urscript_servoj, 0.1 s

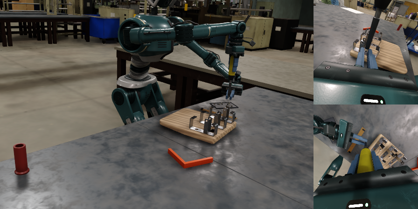R joints 98 8 -88 68 -83 95 16, 520 2 1042, 1 1 -100, 71 -70 0, 33. L joints 47 35 -67 80 -41 38 -90, 519 12 888, 18 -96 -22, -98 -18 0, 9. Torso joints 399. Base. Camera 979 -1503 1353, -48 81 -33, 85 53 5
servoj([1.7148, 0.1356, -1.5391, 1.1945, -1.4540, 1.6626, 0.2714]) # right
rq_move(179) # right
servoj([0.8120, 0.6051, -1.1637, 1.3908, -0.7238, 0.6684, -1.5716]) # left
rq_move(233) # left
set_torso([0.399])
set_base([0.000, 0.000, 0.0000])

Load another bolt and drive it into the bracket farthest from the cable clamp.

servoj([1.7185, 0.1418, -1.5370, 1.1992, -1.4521, 1.6665, 0.2704]) # right
rq_move(255) # right
servoj([0.8199, 0.6344, -1.1721, 1.4152, -0.7308, 0.6678, -1.5532]) # left
rq_move(232) # left
set_base([0.000, 0.000, -0.0003])
